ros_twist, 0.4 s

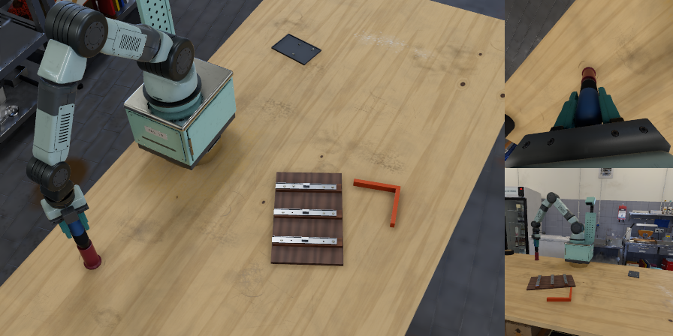R 2 -482 164, 0 0 -100, 50 87 0, 36. Camera 917 -1001 1465, -37 53 -77, 86 51 -6

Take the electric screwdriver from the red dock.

twist: {linear: {x: 0.000, y: -0.002, z: 0.048}, angular: {x: 0.00, y: 0.00, z: 0.00}}
gripper: {position: 0.026}
